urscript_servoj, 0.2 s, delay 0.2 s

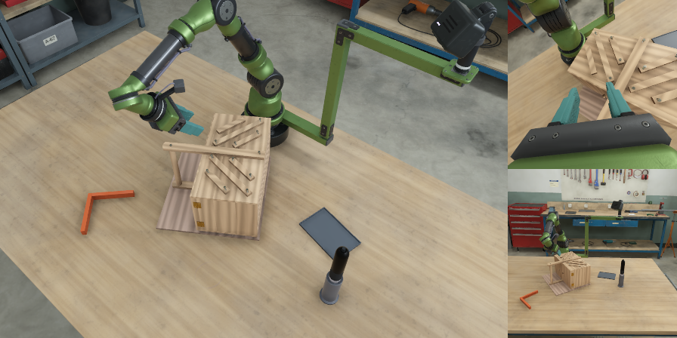R joints 20 24 18 89 -54 143 -35, 296 -12 1002, -66 18 -73, 35 93 -9, 50. Camera 813 622 1745, -50 -41 -76, -63 77 0
servoj([0.3448, 0.4126, 0.3079, 1.5574, -0.9371, 2.4987, -0.6078])
rq_move(119)

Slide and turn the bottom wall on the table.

servoj([0.4468, 0.3763, 0.1687, 1.6004, -0.6134, 2.3919, -0.3611])
